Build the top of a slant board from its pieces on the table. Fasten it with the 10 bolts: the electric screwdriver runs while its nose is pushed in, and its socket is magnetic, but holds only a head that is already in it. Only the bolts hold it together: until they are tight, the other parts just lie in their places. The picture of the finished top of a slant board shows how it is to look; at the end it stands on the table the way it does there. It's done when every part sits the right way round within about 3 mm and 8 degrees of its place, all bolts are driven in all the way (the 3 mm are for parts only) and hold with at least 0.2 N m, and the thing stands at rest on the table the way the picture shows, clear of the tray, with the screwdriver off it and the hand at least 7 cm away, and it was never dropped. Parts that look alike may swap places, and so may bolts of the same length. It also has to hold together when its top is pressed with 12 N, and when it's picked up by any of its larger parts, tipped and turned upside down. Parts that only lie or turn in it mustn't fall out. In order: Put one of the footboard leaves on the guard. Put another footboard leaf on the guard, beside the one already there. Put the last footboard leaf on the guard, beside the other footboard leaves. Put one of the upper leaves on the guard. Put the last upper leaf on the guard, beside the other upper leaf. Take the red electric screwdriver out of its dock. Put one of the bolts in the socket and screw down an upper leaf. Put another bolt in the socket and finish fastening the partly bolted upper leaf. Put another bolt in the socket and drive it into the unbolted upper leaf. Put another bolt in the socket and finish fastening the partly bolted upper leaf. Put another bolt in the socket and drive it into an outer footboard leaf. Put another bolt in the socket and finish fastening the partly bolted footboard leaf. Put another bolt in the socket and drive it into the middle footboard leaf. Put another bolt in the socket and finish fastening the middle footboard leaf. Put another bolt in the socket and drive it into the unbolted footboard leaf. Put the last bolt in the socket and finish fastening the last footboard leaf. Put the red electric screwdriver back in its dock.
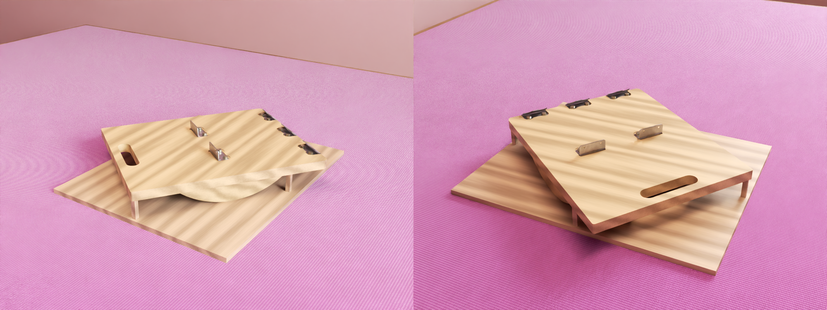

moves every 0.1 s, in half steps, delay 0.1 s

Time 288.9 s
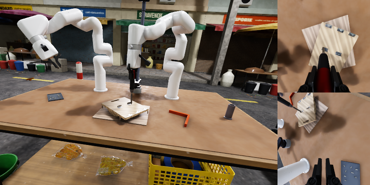C519 R376534457559581500429551451008e400460541 L494543446501600498457499410030e574458514

R494448536483502506500e526502566
R473480533466472521500e537500543
R462502530461458528500e539498526
R459510525463452532500e535498516
R458514523470450532500e532498511
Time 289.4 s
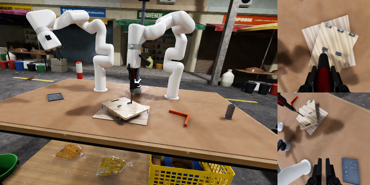C519 R373523466553584488428537441008e407460556 L494543446501600498457499410030e574458514

R461514524475450532500e532498506
R459512525476452531500e534500505
R462510523481452530500e531500505
R462510523485452530500e532500502
R463510524489454528500e532500499
